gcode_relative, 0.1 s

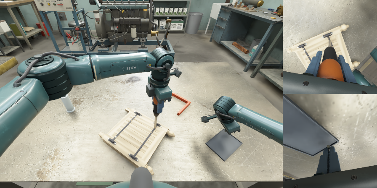R 476 -425 34, 5 -49 -87, 100 10 1, 2. L 486 -66 190, 1 -2 -100, -94 -33 -1, 37. Base. Head 0 41. Camera 113 0 582, 75 0 -66, 0 -100 0

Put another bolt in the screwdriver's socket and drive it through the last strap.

T1 G91 G1 X-2.2 Y8.8 Z10.9 A2.6 B-0.6 C-0.2 S0.0
T2 G91 G1 X-0.4 Y0.3 Z-1.5 A0.0 B0.0 C0.0 S27.3
